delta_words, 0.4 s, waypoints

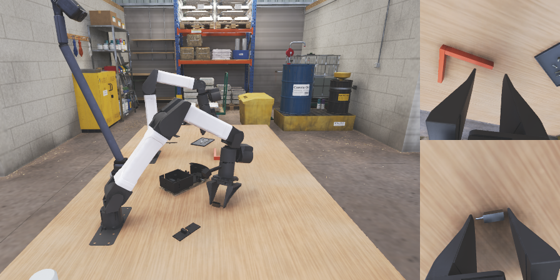R 24 484 813, -12 96 -24, -90 -1 44, 50. L -45 374 1358, 21 98 2, -17 1 99, 40. Camera 498, 0 30 96, 100 1 0

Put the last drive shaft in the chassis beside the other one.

R right 0 close 6 L right 0
